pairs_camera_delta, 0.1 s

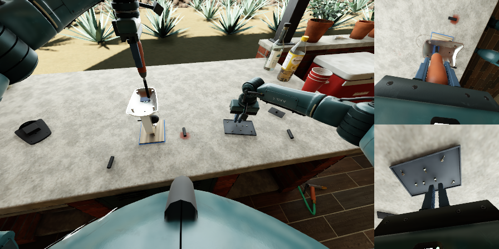R 249 -23 696, 2 55 84, -99 -9 8, 10. L -159 -214 473, 1 68 73, 12 73 -68, 34. Base. Camera 526, 0 -68 -73

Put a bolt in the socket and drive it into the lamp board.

R: position x=+0 y=+0 z=-1 rotation rx=+0.1 ry=+0.0 rz=+0.0 grip=+1 | L: position x=+0 y=-17 z=-20 rotation rx=+0.2 ry=+0.0 rz=+0.0 grip=-34 | base forward=+0 left=+0 turn_left=+0.0
